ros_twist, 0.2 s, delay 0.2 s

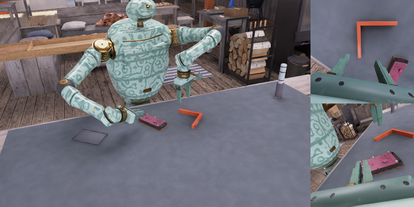R 450 -190 835, -33 89 -32, 95 30 -13, 6. L 485 53 864, -1 0 -100, 34 -94 0, 68. Base. Camera 1531 -666 1503, -78 41 -47, 49 87 -5

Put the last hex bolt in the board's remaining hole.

right_twist: {linear: {x: 0.002, y: 0.014, z: -0.048}, angular: {x: 0.05, y: -0.07, z: 0.05}}
right_gripper: {position: 0.003}
left_twist: {linear: {x: 0.000, y: 0.000, z: 0.000}, angular: {x: 0.00, y: 0.00, z: 0.00}}
left_gripper: {position: 0.068}
cmd_vel: {linear: {x: 0.000, y: 0.000}, angular: {z: 0.00}}
